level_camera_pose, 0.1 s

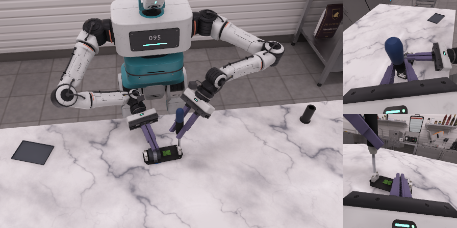R -63 1005 690, 40 22 -89, -91 0 -41, 4. L 23 910 695, -56 70 -44, -62 0 78, 30. Base. Camera 1821, 0 76 66, 100 0 0
R484751423540522411409500459004 L506727424444570456438500578030 B500500500

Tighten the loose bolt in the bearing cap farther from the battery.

R484752423540523411409500459007 L507727421444570455438500578000
